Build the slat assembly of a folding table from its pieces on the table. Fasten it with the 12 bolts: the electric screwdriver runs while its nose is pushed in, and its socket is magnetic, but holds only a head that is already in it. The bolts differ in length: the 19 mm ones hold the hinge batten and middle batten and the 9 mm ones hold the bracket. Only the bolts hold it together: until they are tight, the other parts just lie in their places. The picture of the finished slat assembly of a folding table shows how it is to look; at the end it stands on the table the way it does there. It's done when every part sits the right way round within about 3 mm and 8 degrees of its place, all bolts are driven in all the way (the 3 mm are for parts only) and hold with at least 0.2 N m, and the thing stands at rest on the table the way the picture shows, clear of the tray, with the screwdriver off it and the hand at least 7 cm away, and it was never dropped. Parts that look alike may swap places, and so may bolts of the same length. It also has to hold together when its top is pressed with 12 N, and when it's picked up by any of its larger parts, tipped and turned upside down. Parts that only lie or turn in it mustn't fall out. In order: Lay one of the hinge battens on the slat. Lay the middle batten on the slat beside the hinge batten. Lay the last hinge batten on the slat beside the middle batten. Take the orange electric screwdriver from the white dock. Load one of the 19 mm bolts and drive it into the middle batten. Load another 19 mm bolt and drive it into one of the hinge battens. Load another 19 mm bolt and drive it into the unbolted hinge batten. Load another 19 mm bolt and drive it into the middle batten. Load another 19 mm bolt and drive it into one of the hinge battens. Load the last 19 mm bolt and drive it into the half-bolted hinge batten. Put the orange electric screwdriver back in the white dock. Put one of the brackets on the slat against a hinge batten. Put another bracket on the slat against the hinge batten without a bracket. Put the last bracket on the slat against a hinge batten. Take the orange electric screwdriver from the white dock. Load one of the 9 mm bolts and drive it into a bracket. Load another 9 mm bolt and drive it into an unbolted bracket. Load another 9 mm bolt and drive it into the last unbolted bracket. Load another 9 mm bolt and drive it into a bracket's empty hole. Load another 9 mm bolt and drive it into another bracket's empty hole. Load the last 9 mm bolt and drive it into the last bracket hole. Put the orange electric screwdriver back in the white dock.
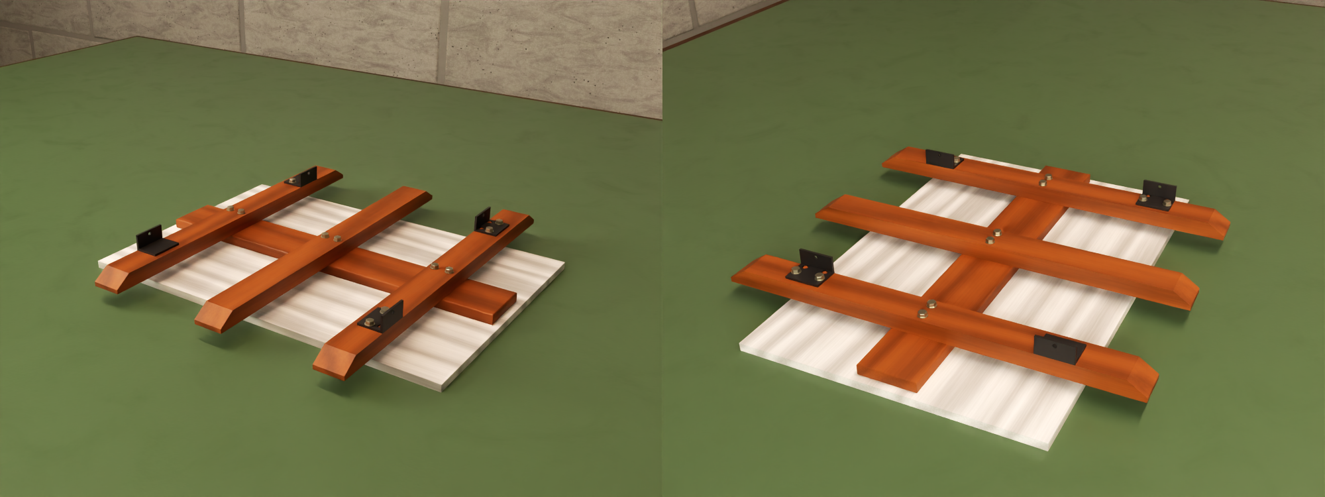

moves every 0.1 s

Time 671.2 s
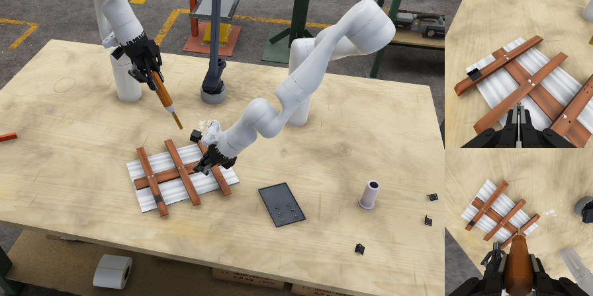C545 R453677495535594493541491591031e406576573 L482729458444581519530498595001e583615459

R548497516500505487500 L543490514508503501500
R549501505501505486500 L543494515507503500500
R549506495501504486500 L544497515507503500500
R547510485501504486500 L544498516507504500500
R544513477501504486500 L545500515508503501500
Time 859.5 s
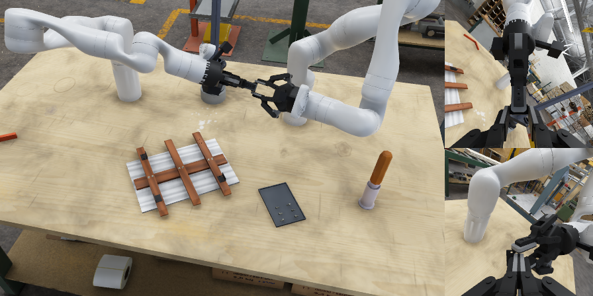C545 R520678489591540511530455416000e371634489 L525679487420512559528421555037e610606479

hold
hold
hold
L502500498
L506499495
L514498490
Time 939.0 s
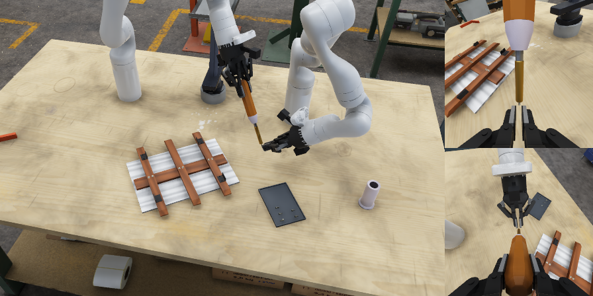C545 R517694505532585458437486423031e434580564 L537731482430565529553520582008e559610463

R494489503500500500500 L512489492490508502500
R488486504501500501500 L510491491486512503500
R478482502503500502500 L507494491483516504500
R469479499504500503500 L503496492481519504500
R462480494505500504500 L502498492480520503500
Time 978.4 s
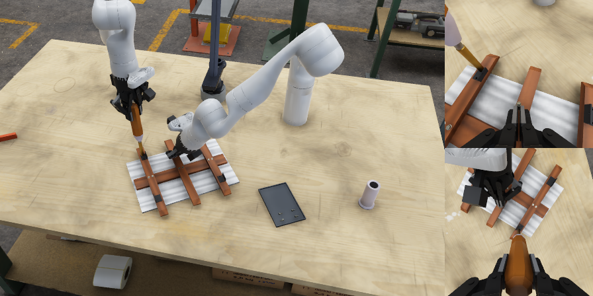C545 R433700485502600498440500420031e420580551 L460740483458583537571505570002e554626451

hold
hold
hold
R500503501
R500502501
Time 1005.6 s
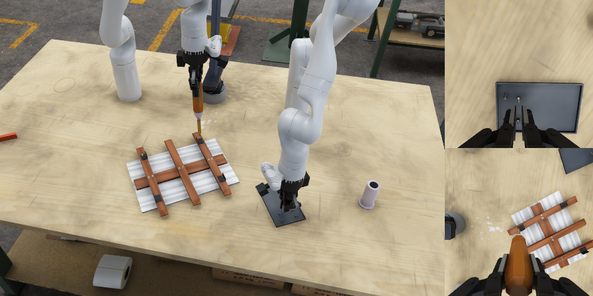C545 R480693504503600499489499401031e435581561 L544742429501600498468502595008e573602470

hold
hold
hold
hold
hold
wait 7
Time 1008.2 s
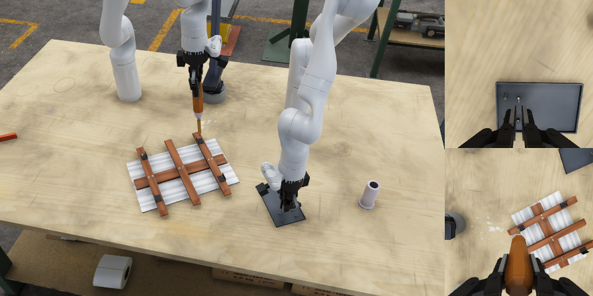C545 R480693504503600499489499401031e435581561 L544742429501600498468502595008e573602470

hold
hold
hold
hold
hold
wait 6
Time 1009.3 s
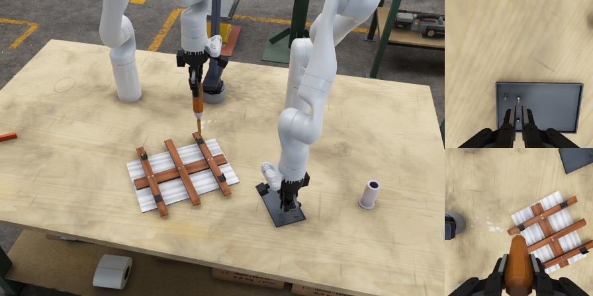C545 R480693504503600499489499401031e435581561 L544742429501600498468502595008e573602470

hold
hold
hold
hold
hold
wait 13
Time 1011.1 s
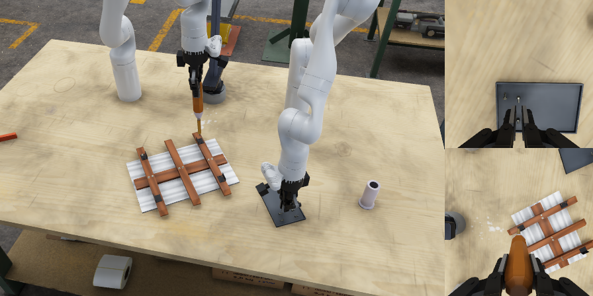C545 R480693504503600499489499401031e435581561 L544742429501600498468502595008e573602470

hold
hold
hold
hold
hold
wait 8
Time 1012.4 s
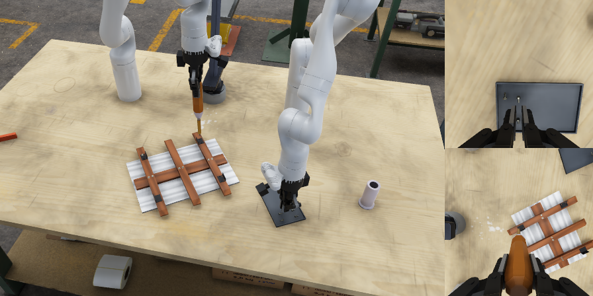C545 R480693504503600499489499401031e435581561 L544742429501600498468502595008e573602470

hold
hold
hold
hold
hold
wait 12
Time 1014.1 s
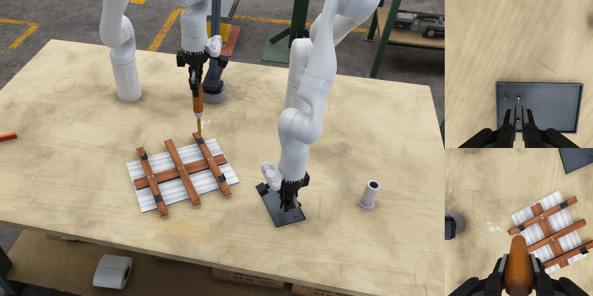C545 R480693504503600499489499401031e435581561 L544742429501600498468502595008e573602470

hold
hold
hold
hold
hold
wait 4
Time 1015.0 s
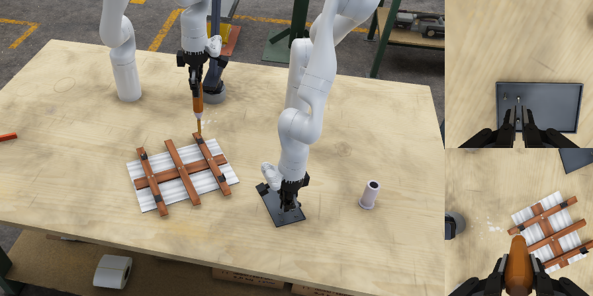C545 R480693504503600499489499401031e435581561 L544742429501600498468502595008e573602470

hold
hold
hold
hold
hold
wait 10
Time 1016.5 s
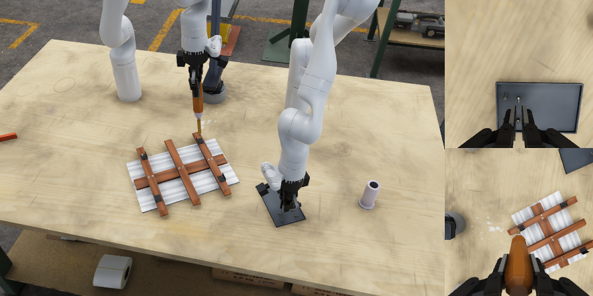C545 R480693504503600499489499401031e435581561 L544742429501600498468502595008e573602470

hold
hold
hold
hold
hold
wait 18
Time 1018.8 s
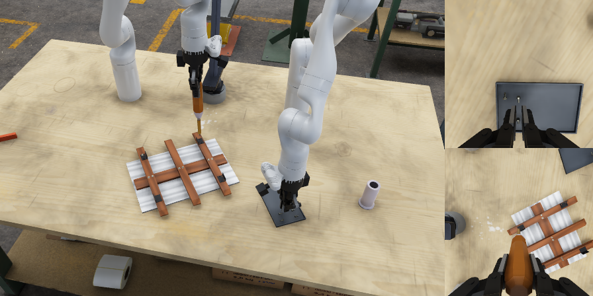C545 R480693504503600499489499401031e435581561 L544742429501600498468502595008e573602470

hold
hold
hold
hold
hold
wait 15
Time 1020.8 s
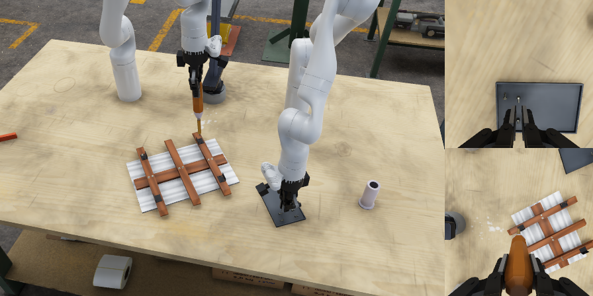C545 R480693504503600499489499401031e435581561 L544742429501600498468502595008e573602470

hold
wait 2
L500501500
R500501500 L500502500
R500503500 L500504500
R499505500e505501501 L500506500500499500500
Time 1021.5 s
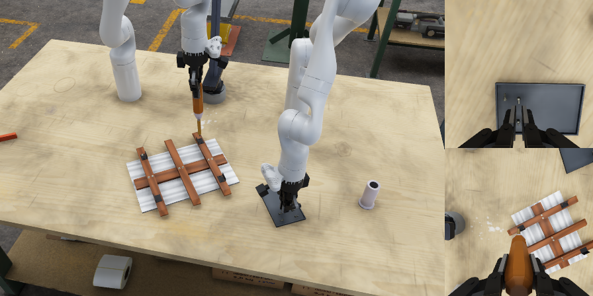C545 R480694504502600499489499401031e435581560 L544743429501600498467502594008e573603470

R499506500 L500508501
R500506500 L500508501500499500500
R500505500 L500507500
R500503500 L500505499
R500502500 L500503500
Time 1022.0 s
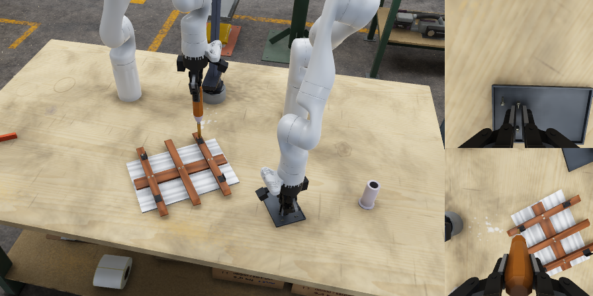C545 R480697504503600499489499401031e437582560 L544747429501600498466502594008e572605467

R500501500 L500502500
R500501500 L500502500
R500501500
R500501500 L500501499
hold
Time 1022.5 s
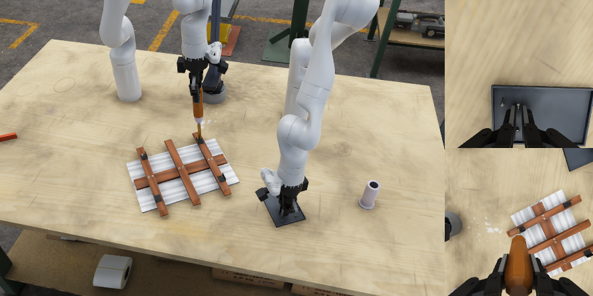C545 R480698504503600499489499401031e438582560 L544748429501600498466502594008e572605467

hold
hold
hold
L500501500
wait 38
L500501500500499500495
R500500500
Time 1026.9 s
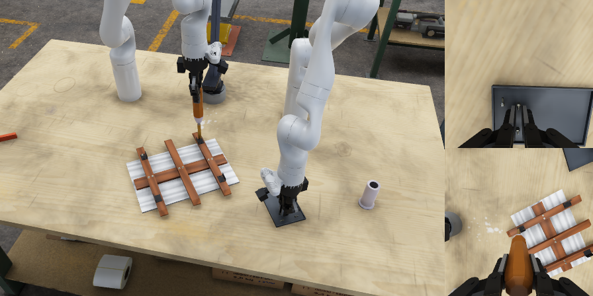C545 R480698504503600499489499401031e438582560 L544748429501600498466502594008e571605467

R499501500 L500501500500500500500
R499503501
R499503501
R499503501 L500499500
R499505500 L500496500
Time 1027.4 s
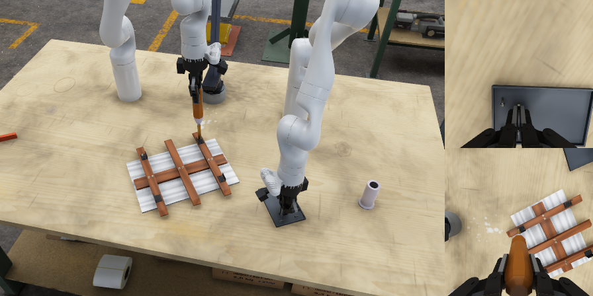C545 R480699505503600499489499401031e437582560 L544748429501600498466502594002e571605467

L499490500500501500500
L498482501500502501500
L494474506502504503500
R500504501 L490468510504507505500
L483466515505511507500
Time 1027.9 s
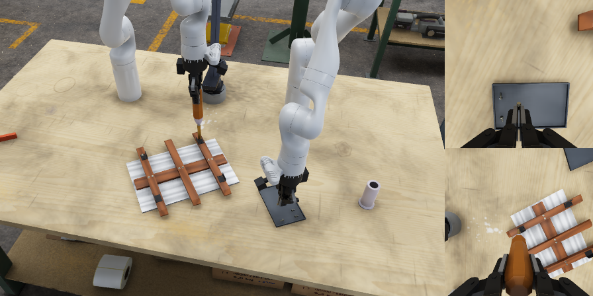C545 R480699504503600499489499401031e438582560 L541737431497600500472499596002e576600473

L478467521505513509500
L472471527505514510500
L470475531505514510500
L466481533506514510500
L465485534505513511500
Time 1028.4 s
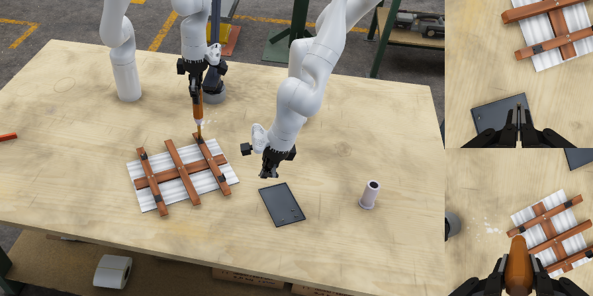C545 R480699505503600499489499401031e438582560 L527722445482598511498488599002e584596481

R499504501 L463489536505513512500
L463492536504513512500
L463496536503513512500
L462499536503513513500
L462503536503513513500
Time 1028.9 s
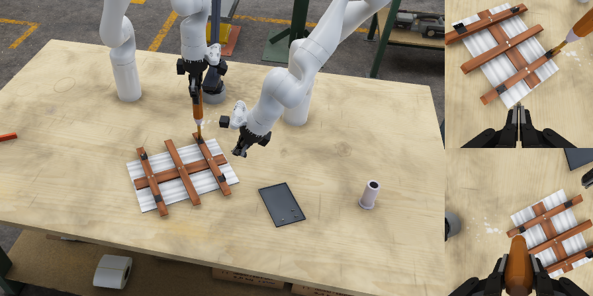C545 R480700505503600499489499401031e438582560 L509718463468592522522485596002e587598478

L463508535502513513500
L465514534501512514500
L468519531501511514500
R499504500 L473526526501511513500
L479531521500510512500
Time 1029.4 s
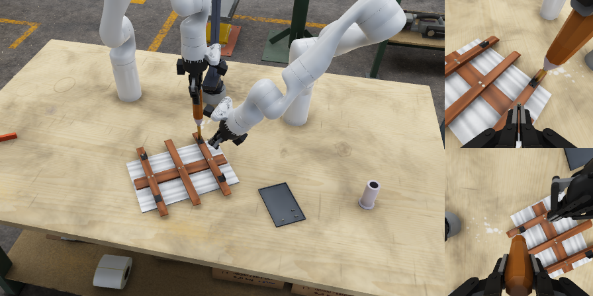C545 R480700505503600499489499401031e438582560 L490726482453581535549491587002e587613462

L487531514500507510500
L493528508500504507500
L497521502
R500504501 L499514501
L500508500
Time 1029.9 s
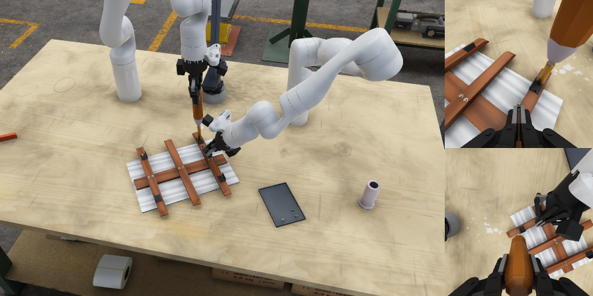C545 R480700505503600499489499401031e438582560 L486739486447576538556497583002e587629450

L501506501
L501503500
L500502499
R499504501
hold
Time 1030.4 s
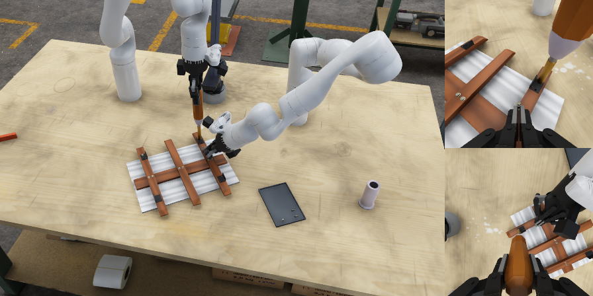C545 R480700505503600499489499401031e438582560 L486740486447576538556497583002e587630450

hold
hold
hold
hold
R499504500
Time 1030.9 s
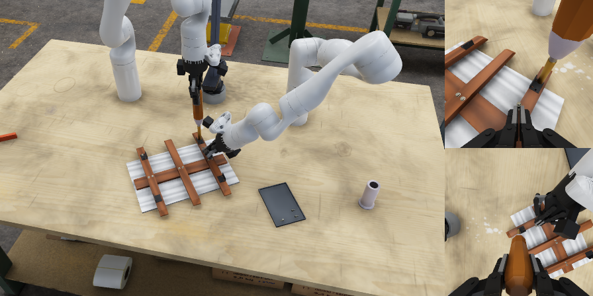C545 R480700505503600499489499401031e438582560 L486740486447576538556497583002e587630450

hold
hold
R500504501
hold
hold
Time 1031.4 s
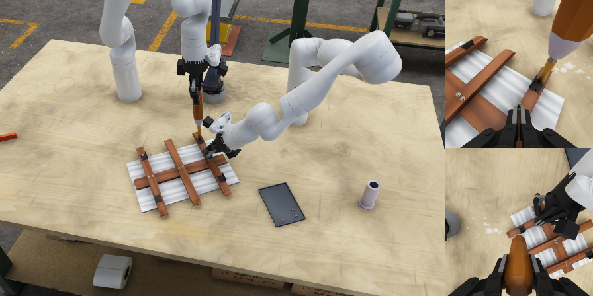C545 R480700505503600499489499401031e438582560 L486740486447576538556497583002e587630450

hold
hold
hold
R499504501
hold
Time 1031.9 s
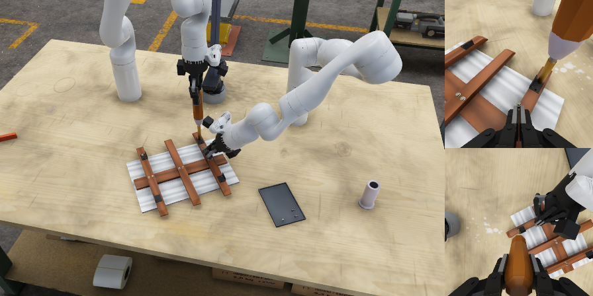C545 R480700505503600499489499401031e438582560 L486740486447576538556497583002e587630450

hold
hold
hold
hold
hold
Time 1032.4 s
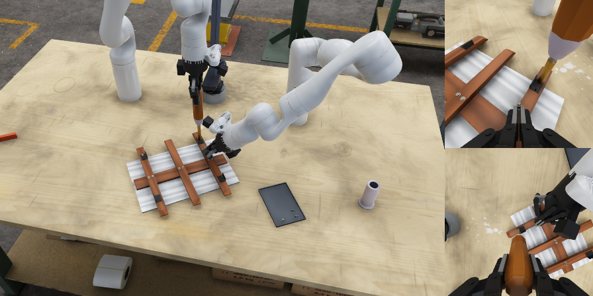C545 R480700505503600499489499401031e438582560 L486740486447576538556497583002e587630450

hold
hold
hold
hold
hold
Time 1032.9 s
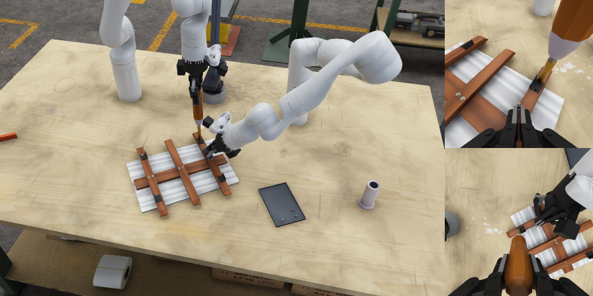C545 R480700505503600499489499401031e438582560 L486740486447576538556497583002e587630450

hold
hold
hold
hold
hold
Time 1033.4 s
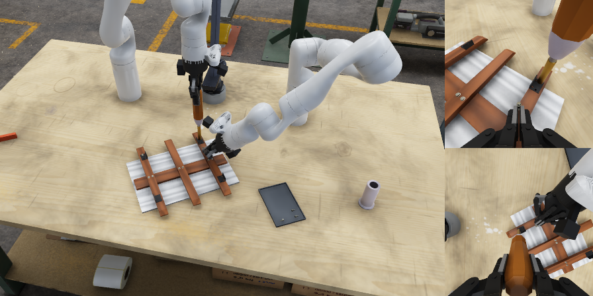C545 R480700505503600499489499401031e438582560 L486740486447576538556497583002e587630450

hold
hold
hold
hold
hold
